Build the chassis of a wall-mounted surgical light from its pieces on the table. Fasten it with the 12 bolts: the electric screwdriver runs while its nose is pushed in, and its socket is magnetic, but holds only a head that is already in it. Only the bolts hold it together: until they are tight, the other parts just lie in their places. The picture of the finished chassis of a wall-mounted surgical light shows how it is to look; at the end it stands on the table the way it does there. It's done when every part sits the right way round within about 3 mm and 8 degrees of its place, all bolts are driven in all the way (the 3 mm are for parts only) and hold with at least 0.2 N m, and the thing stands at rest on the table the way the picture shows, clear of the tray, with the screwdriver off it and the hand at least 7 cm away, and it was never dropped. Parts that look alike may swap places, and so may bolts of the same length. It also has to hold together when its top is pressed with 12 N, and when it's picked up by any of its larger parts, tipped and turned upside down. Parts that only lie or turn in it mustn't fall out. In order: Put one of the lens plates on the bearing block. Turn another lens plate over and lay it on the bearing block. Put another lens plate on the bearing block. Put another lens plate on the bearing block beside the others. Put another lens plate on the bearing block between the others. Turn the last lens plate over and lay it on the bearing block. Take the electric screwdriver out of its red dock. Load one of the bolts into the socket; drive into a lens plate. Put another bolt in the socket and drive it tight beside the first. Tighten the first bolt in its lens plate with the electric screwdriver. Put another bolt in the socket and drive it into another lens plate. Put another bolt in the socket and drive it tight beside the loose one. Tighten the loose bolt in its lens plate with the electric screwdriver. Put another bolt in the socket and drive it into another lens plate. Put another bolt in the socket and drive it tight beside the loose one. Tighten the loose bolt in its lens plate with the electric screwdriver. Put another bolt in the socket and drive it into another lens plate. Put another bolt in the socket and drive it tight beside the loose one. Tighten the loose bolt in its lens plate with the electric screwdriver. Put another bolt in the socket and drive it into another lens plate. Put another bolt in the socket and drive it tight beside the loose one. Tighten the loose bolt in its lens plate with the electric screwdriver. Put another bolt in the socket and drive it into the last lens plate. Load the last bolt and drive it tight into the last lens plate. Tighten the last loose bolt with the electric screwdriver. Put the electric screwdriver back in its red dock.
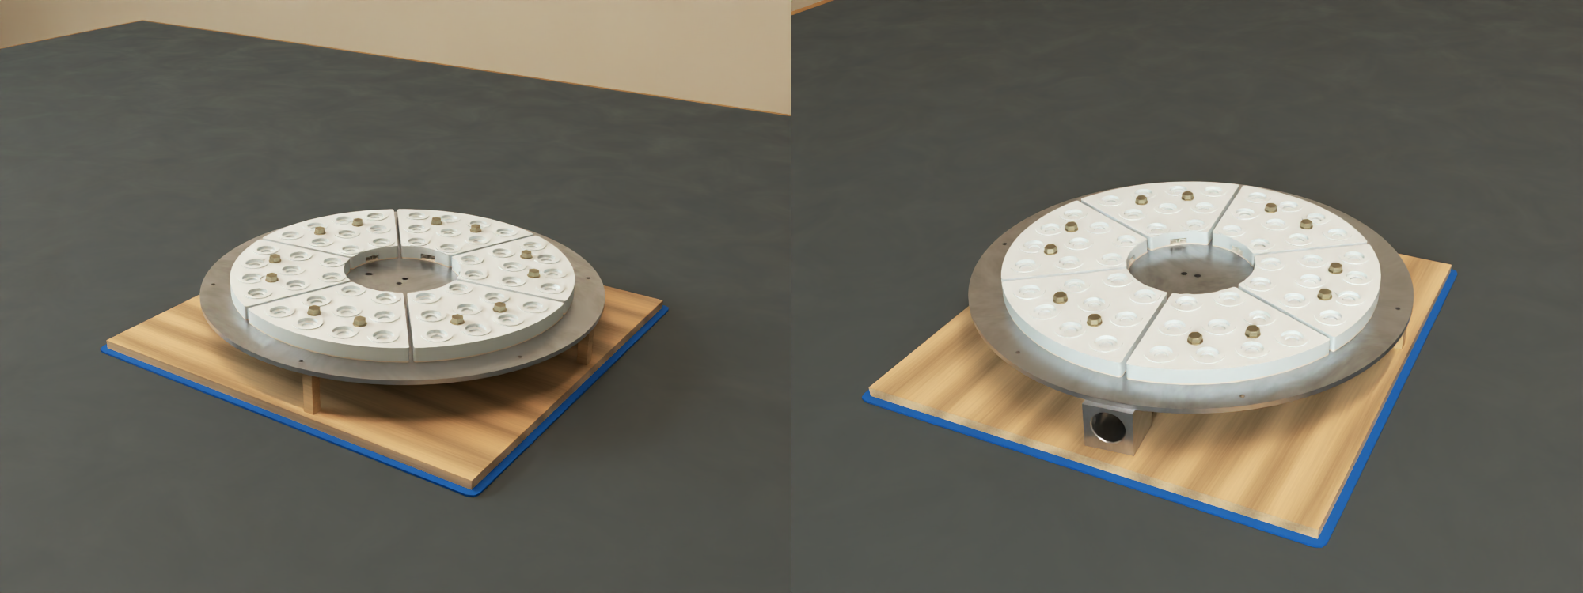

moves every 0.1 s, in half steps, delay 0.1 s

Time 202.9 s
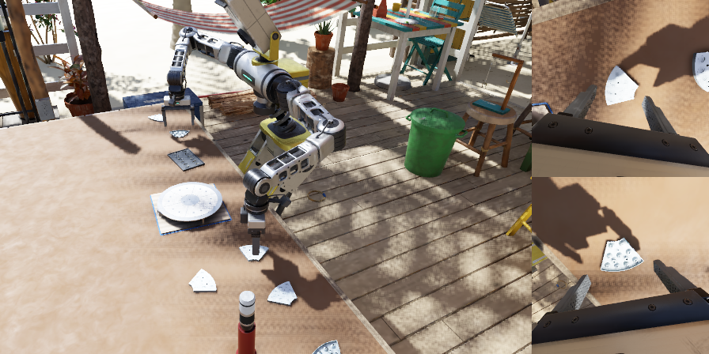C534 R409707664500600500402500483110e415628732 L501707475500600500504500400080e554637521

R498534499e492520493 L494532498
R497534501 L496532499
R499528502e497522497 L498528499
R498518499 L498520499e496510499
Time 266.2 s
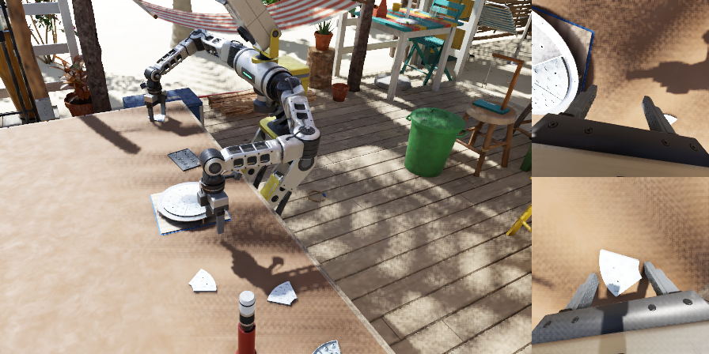C534 R376716700500600500541500591080e425632745 L470698487500600500548500412078e535641517

R500500500500500500460
R500500500500500500460
R500500500500500500490
R500500500500500500490
R500500500500500500490
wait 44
R500498500 L500496500
R500494500 L500488500
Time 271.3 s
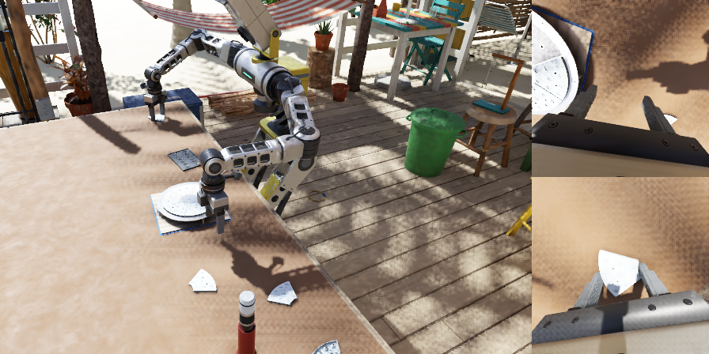C534 R376716700500600500541500591062e425632745 L470698487500600500548500412078e535641517

R500486500 L500476500
R500476500 L500464500
R500466500 L500450500
R500454500 L500434500
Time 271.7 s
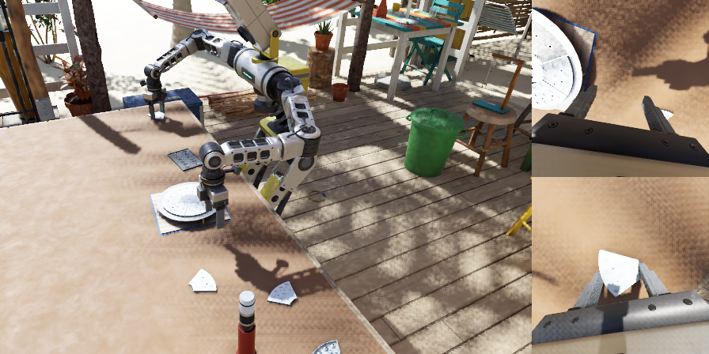C534 R376711700500600500541500591062e427632746 L470690487500600500548500412078e535640517

R500440500 L500422500
R500426500 L500412500
R500418500 L500410500
R500414500 L500418500
